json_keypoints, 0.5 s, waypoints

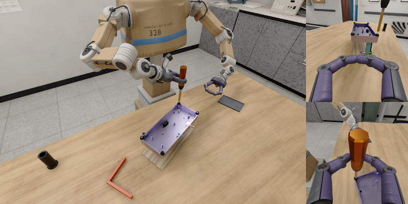R 444 -118 313, -1 89 -46, 100 1 0, 22, tips 0 -19 145, 0 19 146. L 474 83 157, 33 -93 -15, -94 -34 8, 0, tips 0 6 130, 0 -6 131. Base. Camera 911 -528 717, -65 35 -68, 49 87 -2
{"right": {"points": [445.0, -224.8, 368.2, 423.0, -118.5, 312.9, 465.0, -118.2, 312.7], "thumb": [0.0, -19.1, 145.4], "index": [0.0, 19.5, 145.8]}, "left": {"points": [434.5, 195.1, 175.2, 464.6, 79.8, 157.8, 483.3, 86.7, 156.2], "thumb": [0.0, 5.7, 130.0], "index": [0.0, -5.6, 130.6]}, "base": [0.0, 0.0, 0.000]}

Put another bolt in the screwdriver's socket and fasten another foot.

{"right": {"points": [445.4, -224.6, 364.8, 430.9, -118.3, 309.4, 458.0, -118.1, 309.3], "thumb": [0.0, 8.7, 131.5], "index": [0.0, -19.7, 124.6]}, "left": {"points": [434.3, 195.0, 175.2, 464.4, 79.7, 158.0, 483.1, 86.5, 156.4], "thumb": [0.0, 4.3, 129.4], "index": [0.0, -1.7, 128.5]}, "base": [0.0, 0.2, 0.000]}
